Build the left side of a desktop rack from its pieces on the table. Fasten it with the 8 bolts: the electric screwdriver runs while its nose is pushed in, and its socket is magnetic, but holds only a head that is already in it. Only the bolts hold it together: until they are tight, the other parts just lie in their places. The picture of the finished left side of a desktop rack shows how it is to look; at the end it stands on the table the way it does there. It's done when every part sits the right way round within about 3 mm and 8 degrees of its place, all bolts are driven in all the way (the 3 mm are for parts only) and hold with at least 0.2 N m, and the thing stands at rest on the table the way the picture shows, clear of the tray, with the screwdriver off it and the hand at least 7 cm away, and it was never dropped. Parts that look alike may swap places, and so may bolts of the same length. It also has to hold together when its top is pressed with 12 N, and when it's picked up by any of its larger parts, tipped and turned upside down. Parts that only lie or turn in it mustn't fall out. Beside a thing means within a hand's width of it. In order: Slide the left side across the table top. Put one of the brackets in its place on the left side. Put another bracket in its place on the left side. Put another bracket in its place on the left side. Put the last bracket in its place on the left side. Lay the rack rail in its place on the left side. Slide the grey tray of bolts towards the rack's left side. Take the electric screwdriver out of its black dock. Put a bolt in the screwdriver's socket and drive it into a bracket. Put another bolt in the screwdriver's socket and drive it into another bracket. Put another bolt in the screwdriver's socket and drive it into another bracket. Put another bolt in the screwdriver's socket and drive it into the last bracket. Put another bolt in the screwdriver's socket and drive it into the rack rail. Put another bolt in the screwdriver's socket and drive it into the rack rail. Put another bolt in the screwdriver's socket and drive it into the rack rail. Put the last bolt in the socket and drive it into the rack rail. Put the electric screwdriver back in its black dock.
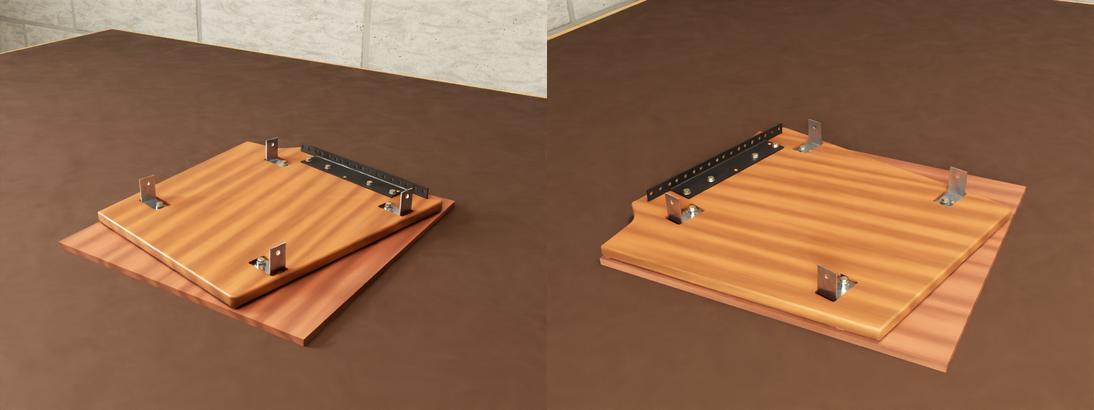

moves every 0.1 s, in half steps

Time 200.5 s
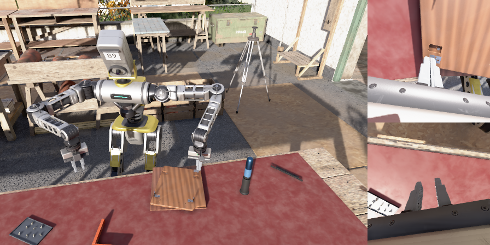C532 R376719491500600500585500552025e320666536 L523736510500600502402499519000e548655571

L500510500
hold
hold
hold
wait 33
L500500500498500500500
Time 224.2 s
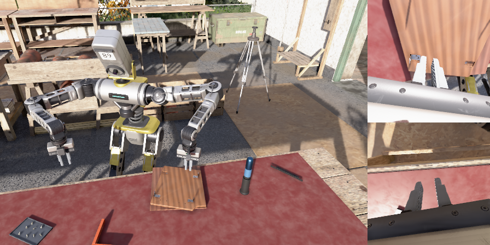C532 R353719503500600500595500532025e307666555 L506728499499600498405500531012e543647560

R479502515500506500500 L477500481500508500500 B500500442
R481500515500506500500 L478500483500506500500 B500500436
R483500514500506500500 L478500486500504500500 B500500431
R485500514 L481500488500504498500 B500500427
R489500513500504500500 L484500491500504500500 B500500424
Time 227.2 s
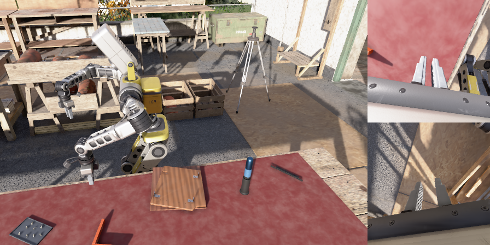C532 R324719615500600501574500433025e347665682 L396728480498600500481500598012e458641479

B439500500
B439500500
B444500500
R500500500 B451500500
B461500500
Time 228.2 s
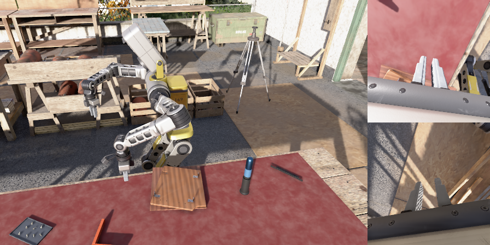C532 R358719617500600500576500435025e384665686 L434728485498600500478500598012e498640486

R500498473500494500500 L528500489500494500500 B500500528
R501500469500492500500 L534500488500492500500 B499500537
R501500467500492500500 L535500490500492500500 B499500545
R503500469500492500500 L535500492500492500500 B500500553
R502500471500492500500 L532500495500492500500 B500500559
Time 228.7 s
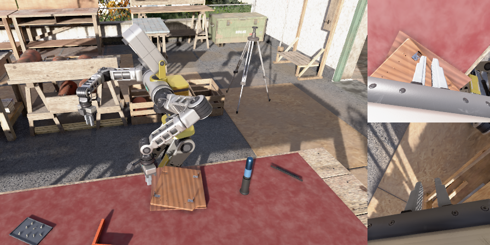C532 R360719590500600500589500455025e373665664 L464728478498600499455500589012e520634495

R504500472500494500500 L530500497500494500500 B500500565
R505498476500494500500 L528500498500494500500 B500500570
R507500478500494500500 L525500501502494500500 B500500575
R506500482500496500500 L521500501 B500500578
R507500486498496500500 L517500502500498500500 B500500580
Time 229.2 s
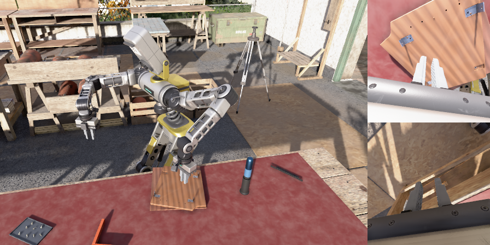C532 R372719553500600501599500486025e363665628 L508728481498600499429499571012e551631515

R504500491 L511500502500496500500 B500500581
R503500495 L507500503 B500500581
R502500498 L504500501 B500500580
R500500500500500502500 B500500579
R498500502 L496500499 B500500576
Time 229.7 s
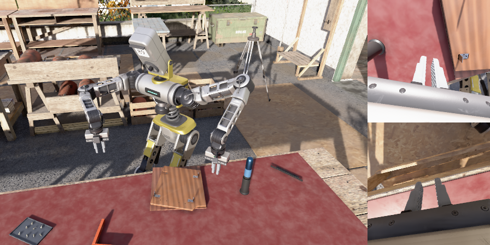C532 R395719523499600500598501518025e364665592 L546728497499600499410499545012e576630543

R495500505500502500500 L491500496500502498500 B500500572
R490500509 L488500492500504498500 B500500566
R486500511500504500500 L485500489500504500500 B500500561
R484500512500506500500 L482500486500504500500 B500500554
R482500512500506500500 L482500484500506500500 B500500547
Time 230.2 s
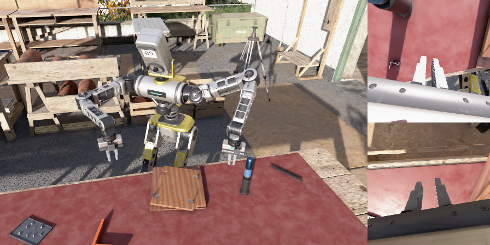C532 R414719509499600500593501537025e369665567 L567728513499600498403500526012e590632566

R478500513500506500500 L480500482500506500500 B500500539
R477500515500506500500 L477500481500506500500 B500500531
R475500516500506500500 L474500477500508500500 B500500522
R473500516500508500500 L474500475500508500500 B500500513
R471500517500508500500 L474500475500508500500
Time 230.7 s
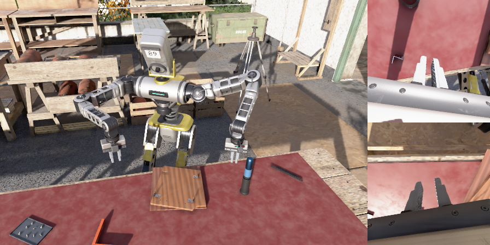C532 R417719507499600500592501540025e369665561 L570728516499600498403500523012e595636573

R473500516500508500500 L476500477500508500500
R480502513 L481500482
R489500507500502500500 L490500490500502500500
L495500497
hold
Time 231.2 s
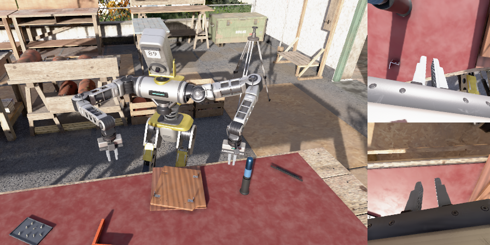C532 R413719510499600500593501536025e365665565 L565728512499600498404500527012e596640569

hold
R498500500 L498500498
hold
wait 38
L502500502500504500500
L507502505500514500500
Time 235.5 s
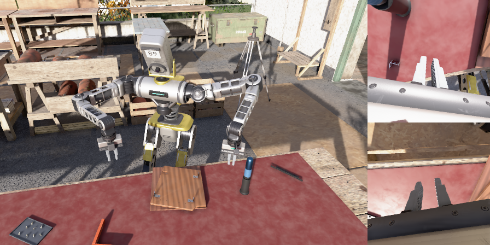C532 R412719510499600500593501536025e365665565 L565728512499600498404500529012e596640569

L517504511500532500514
L529506518500552498500
L538508524500568498500
L544512529502582498500
L548514530502590498500
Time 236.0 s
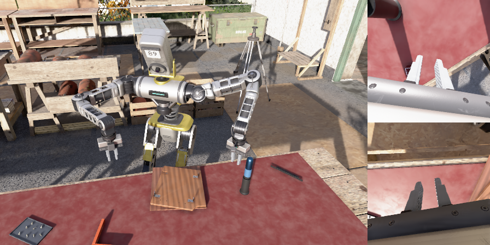C532 R412719510499600500593501536025e365665565 L573730517499600499431500573026e595636574

L546514531502592498500
L546512531502592498500
L548510530502592498500e500496527
L545514529500586500500
L539522526500574500500
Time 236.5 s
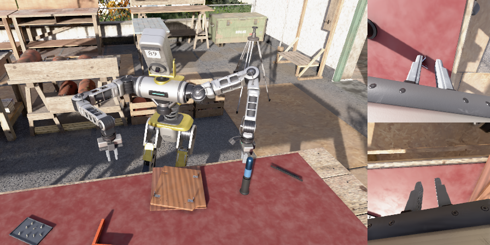C532 R412718510499600500593501536025e365665565 L586734525499600500508500600026e594633580

L531530520502558500500
L519536512502536500500
L510536506500518500500
L503528503500508498500
L502516502
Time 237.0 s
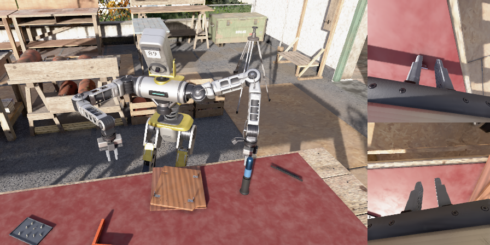C532 R412719510499600500593501536025e365665565 L591743529500600501539499592026e595636578

hold
hold
L498500500
hold
hold
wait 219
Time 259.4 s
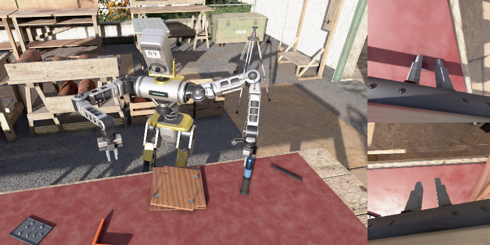C532 R412719510499600500593501536025e365665565 L591743529500600501539499592026e596636578

L499500494
L497502488
L496502480500502500500
L495500477500504500500
L496500480
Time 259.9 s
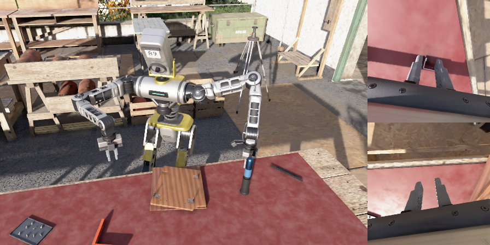C532 R412719510499600500593501536025e365665565 L590744525500600501540499592026e596638576

L497500488
hold
hold
hold
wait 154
R506500501500508498500 L500504500
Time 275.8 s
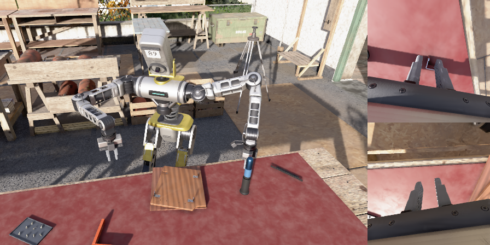C532 R412718510499600500594501535025e365665565 L589744523500600501540499592026e596639575

R515498501501516494495 L502508500
R530498504503532485500 L502516500500502500500
R544496504503550479500 L502522500
R559492505506564474500 L500524500
R567488505512572471500 L500522502
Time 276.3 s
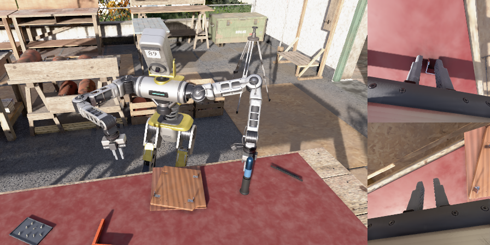C532 R424717511517599500598483493020e365668564 L590749523500600501541499591026e597641572

R569486505518576469500 L500518502
R571488506522576468500 L500512500
R569490507525574468500
R569490505529574467500 L500502500500500500474
R569488505534572468500
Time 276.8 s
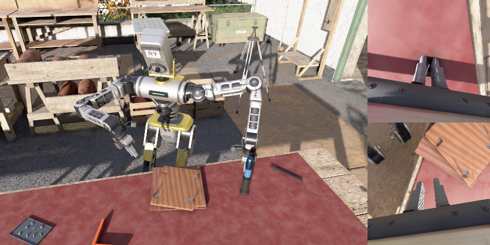C532 R441714512543590500567469432020e367673564 L590751524500600501541499591011e597643571

R569488505538568469500
R569488505542564468500e507516496
R569486505542562470500
R564490504537550475500
R558498503530538479500
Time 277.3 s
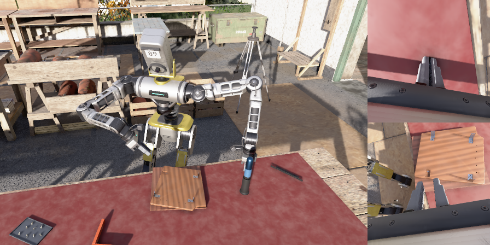C532 R461711514567574499507493401020e370678562 L590751524500600501541499591003e597643571

R550508503522524487500
R542512503511512493500 L500498500
R529510502 L500494500
R516508500 L500486498
R508504500 L498470498
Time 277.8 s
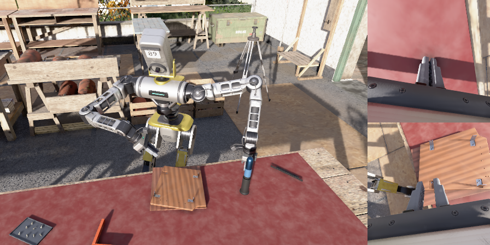C532 R469714514570571499498500400020e374681560 L590749523500600501541499591003e597642572

R504502499500500500500 L498456500
L489450496501494504500
L477452489502484508500
L455462483503472512500
L437472477504462516500e504512499
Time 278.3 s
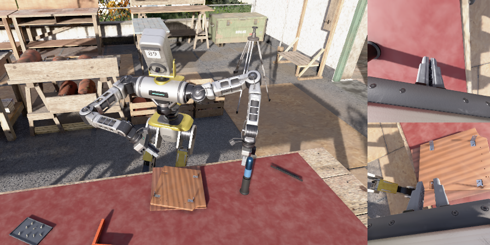C532 R470714514570571499498500400020e374682559 L582737521494600502526500596003e596638576

L421482475504454520500
L412486473507448521500
L408488474509446521500
L406486474511446520500
L406486476513448522500
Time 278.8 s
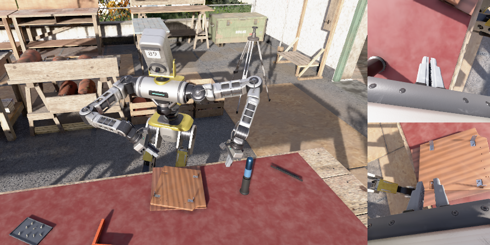C532 R470714514570571499498500400020e374682559 L558733513475597502478493597003e597643571

L405486480515448523500
L404486485517448523500
L402486485519448520500
L401486488523450519500
L401484488523452521500
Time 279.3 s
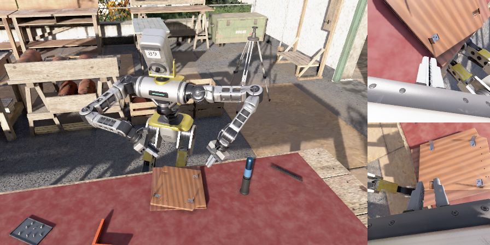C532 R470714514570571499498500400020e374681559 L532729509456590503440469574003e597652562

L401484490526452523500
L398484492528452522500
L397484497529454520500
L397482499531454520500
L400482500533456521500
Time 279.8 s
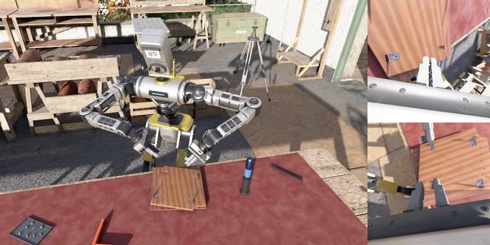C532 R470714514570571499498500400020e374681559 L504724508439579502425441531003e594665551

L402482500531460520500
L408486502526468517500e469544456
L413490503521476512500
L426494500514486507500
L440498499
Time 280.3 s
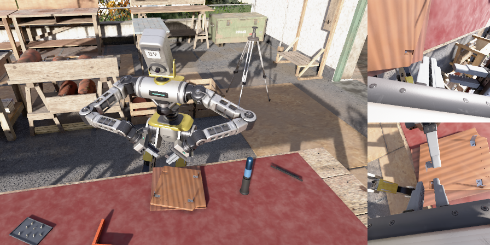C532 R469714514570571499498500400020e374682559 L481722508430572502428430501003e585678539

L459500499500498502500
L475502499
L490502500
hold
L500500500
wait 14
R502502500
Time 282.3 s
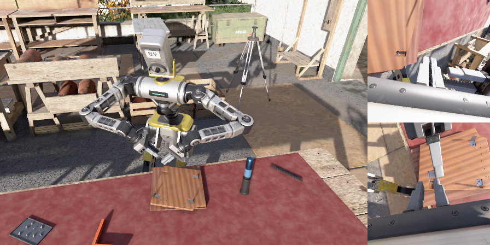C532 R470714514570571499498500400020e374682559 L476722508430571502429430501003e581682535

R506504499500500500493
R512510499
R518514500502502498500
R521516501
R518516500
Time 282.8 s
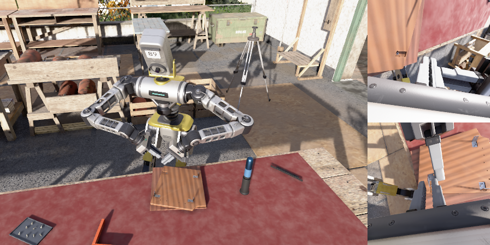C532 R473716514571570499498501400013e376683558 L476722508430571502429430501003e581682535

R512510499
R506506501
R502502500
hold
hold
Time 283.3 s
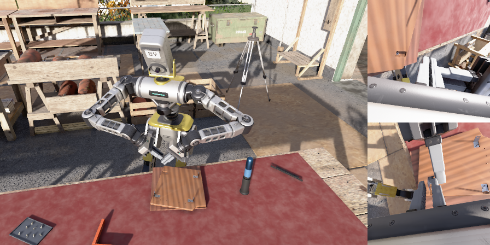C532 R475718514571570499497501400013e378684558 L476722508430571502429430501003e581682535

R500500500500500500487
hold
hold
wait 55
L500500500500500500514
L500500500500500500509
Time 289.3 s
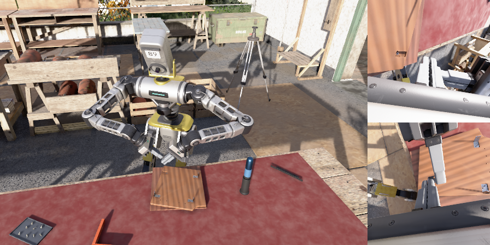C532 R475718514571570499498501400000e378684558 L476722508430571502429430501012e581682535

hold
hold
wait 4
L500498500
L506494501
L512488499
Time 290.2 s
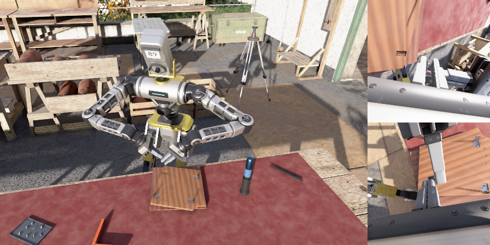C532 R475718514571570499497501400000e378684558 L477721508430571502429430501012e581682535

L525480501
L537474500498504498514
R500502500495494505500 L554476502491510496500
R500506498490488510500 L570484503484516493500
R500510498481478517500 L583494506479524488500
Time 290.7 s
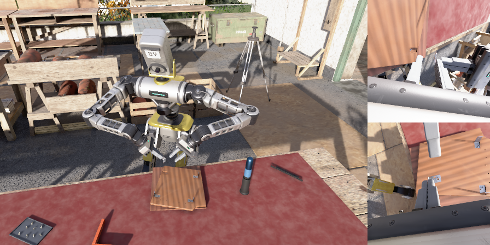C532 R475719514567574499504495400000e379683557 L491716508433574501427433514026e589673543

R500514498473466525500 L592504508474532485500
R500518498468454532500 L598506509472534486500
R499520496465448537500 L600506508472536486500
R499522494468442538500 L601506510472538484500
R497522495472440537500 L601506510472540484500
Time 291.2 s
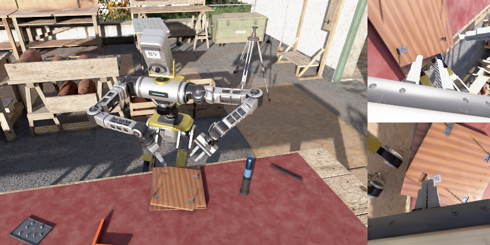C532 R475724513541591501553476419000e388676549 L518717511444583502430452553026e597656559

R497520497475438536500 L601506510474540485500
R495520497480436537500 L603504510476540485500
R495520497484436537500 L602504508478540483500
R497522497490440535500 L600506508480542484500
R497526497494450530500 L600510508480542484500
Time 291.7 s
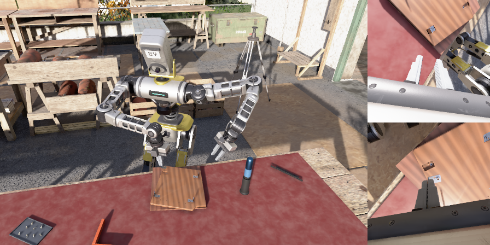C532 R474730512508600501594492466000e403669543 L546718513456590502452475584026e597644573

R500528498497462521500 L602512506480540484500e502488534
R500530498497476513500 L602514508482540486500
R502530500499488506500 L605518509484540485500
R500524502 L602520508487538487500
R500514500 L600516506489536486500
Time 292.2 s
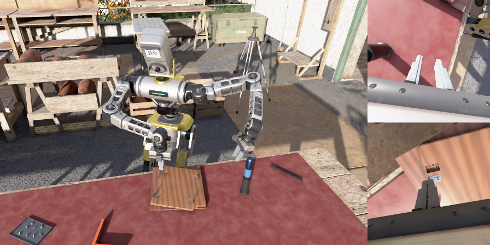C532 R474737512500600501598500481000e409670542 L573723516468595502483493598026e597642580

L599516502489536486500
L600516500489538486500
R500500500 L598518500491538486500
L597518503493538485500
L599516502493538485500
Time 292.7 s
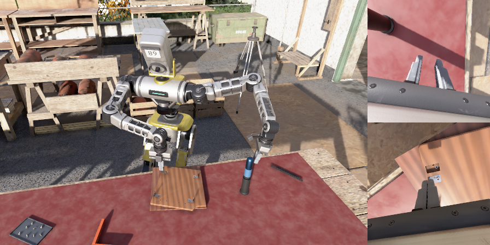C532 R474738512500600500598500481000e409670542 L600727516481598502518502598026e598643580

L599516504493538487500e505520493
L599518504495538487500
L599518504495538485500
L600518506495538485500
L598518507497538486500
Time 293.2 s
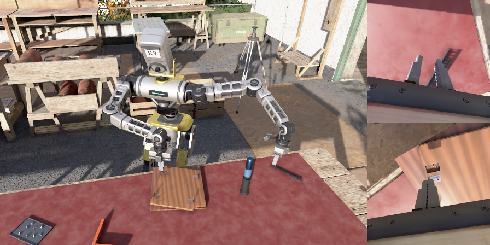C532 R474738512500600500598500481000e409670542 L627732518493600501552503586026e599648576

L583526506497534488500
L566532501498526490500
L543538500498518492500
L523540501501510496500
L508532500
